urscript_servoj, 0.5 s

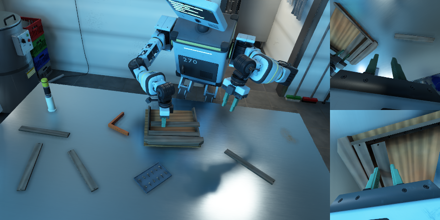R joints 102 10 -70 71 68 -99 -56, 583 -39 66, -1 2 -100, -92 -38 0, 30. L joints 128 46 -76 92 94 -101 18, 562 259 267, 13 -7 -99, 50 87 0, 36. Torso joints 359. Base. Camera 1514 260 937, -74 -24 -63, -36 93 7
servoj([1.7845, 0.1733, -1.2179, 1.2422, 1.1923, -1.7212, -0.9823]) # right
rq_move(185) # right
servoj([2.2344, 0.7979, -1.3293, 1.6127, 1.6359, -1.7664, 0.3088]) # left
rq_move(171) # left
set_torso([0.359])
set_base([0.000, 0.000, 0.0000])

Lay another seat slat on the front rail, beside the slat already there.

servoj([1.7517, 0.1983, -1.2093, 1.2387, 1.1914, -1.6808, -1.0149]) # right
rq_move(221) # right
